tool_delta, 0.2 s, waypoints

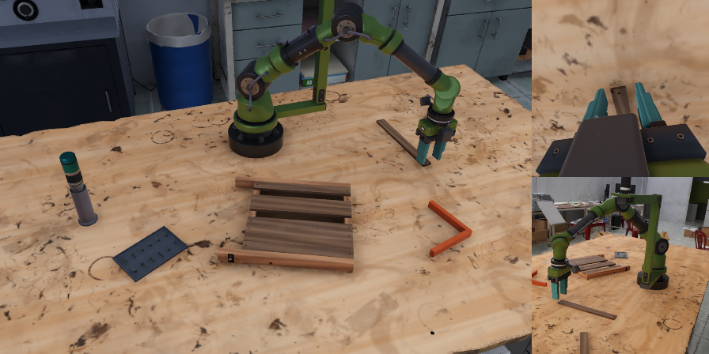R 467 818 1086, 0 100 0, -93 0 -37, 44. Camera 857, 0 64 77, 100 0 0

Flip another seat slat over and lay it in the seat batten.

R500496516500499499499
